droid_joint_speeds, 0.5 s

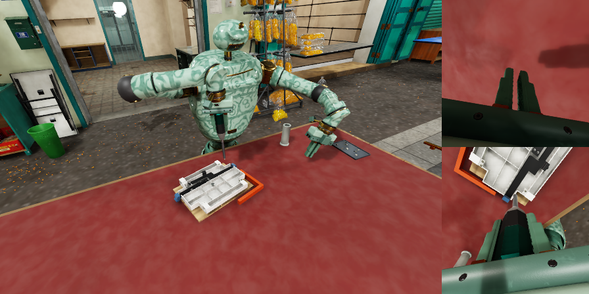R joints 127 50 -92 121 146 -112 -42, 442 -188 228, 2 7 -100, -50 -86 -7, 33. L joints 82 41 -66 87 125 -105 57, 565 182 58, -9 -37 -93, 29 88 -38, 8. Torso joints 199. Base. Camera 1079 -452 598, -77 32 -55, 41 91 -5

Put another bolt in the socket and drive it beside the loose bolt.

[-0.03, -0.01, -0.06, 0.14, -0.07, 0.01, 0.11, 1.00, -0.15, 0.31, 0.23, 0.08, -0.04, -0.32, -1.44, 0.88, 0.000, 0.000, 0.000, 0.000]
